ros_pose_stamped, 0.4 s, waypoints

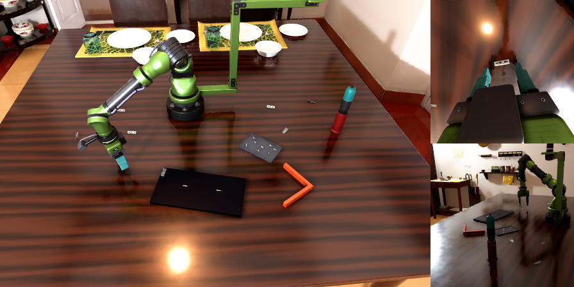R 325 -243 32, -6 10 -99, 88 48 -1, 57. Camera 1111 41 865, -71 6 -70, 9 100 0
pose: {position: {x: 0.3248, y: -0.2430, z: 0.0322}, orientation: {x: -0.508, y: -0.859, z: -0.028, w: 0.053}}
gripper: {position: 0.0567}

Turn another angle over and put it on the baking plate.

pose: {position: {x: 0.3261, y: -0.2441, z: 0.0137}, orientation: {x: -0.505, y: -0.861, z: -0.028, w: 0.053}}
gripper: {position: 0.0455}
